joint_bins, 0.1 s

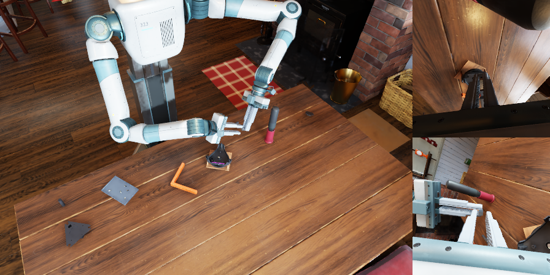R joints 36 11 -50 94 -108 60 33, 548 178 184, -1 86 -52, 27 -50 -83, 22. L joints 81 62 -113 118 70 -31 157, 543 229 164, 28 -49 -82, 96 15 23, 9. Torso joints 821. Base. Camera 1318 -409 1220, -58 31 -75, 49 87 -2

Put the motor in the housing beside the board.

129 126 127 125 128 128 126 43 128 128 128 128 128 128 128 0 128 128 128 128
